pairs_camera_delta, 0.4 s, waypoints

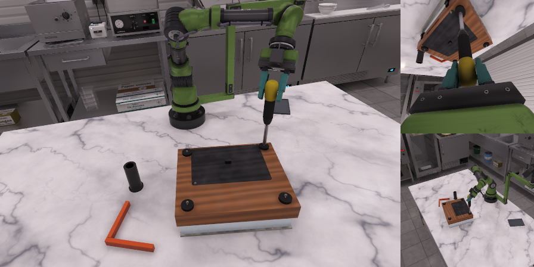R 193 -104 651, -21 98 5, 89 22 -39, 39. Camera 592, -5 -81 -58

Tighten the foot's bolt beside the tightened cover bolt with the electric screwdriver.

position x=-1 y=-1 z=-1 rotation rx=+0.0 ry=-0.1 rz=+0.2 grip=-10
